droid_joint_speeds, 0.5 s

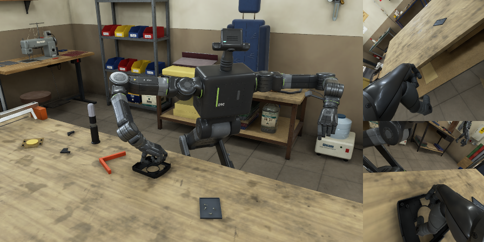R joints 49 102 -64 105 134 -70 -93, 273 -438 18, -14 2 -99, 10 99 0, 31, tips 16 15 107, 16 79 108, 6 43 74, -10 40 66, -21 39 60. L joints 96 76 -79 113 97 -61 -9, 471 284 133, 0 0 -100, -71 71 0, 31, tips 16 -15 108, 16 -79 108, 6 -44 74, -10 -40 66, -21 -39 59. Torso joints 181. Base. Camera 1474 -632 734, -89 24 -39, 27 96 -2

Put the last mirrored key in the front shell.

[-0.03, 0.01, -0.06, 0.00, 0.00, 0.07, -0.05, 0.68, 0.000, 0.000, 0.000, 0.000, 0.000, 0.000, 0.000, 0.000, 0.000, 0.000, 0.000, 0.000, 0.000, 0.000, 0.000, 0.00, 0.00, 0.00, 0.00, 0.00, 0.00, 0.00, 0.67, 0.000, 0.000, 0.000, 0.000, 0.000, 0.000, 0.000, 0.000, 0.000, 0.000, 0.000, 0.000, 0.000, 0.000, 0.000, 0.000, 0.000, 0.000, 0.000]
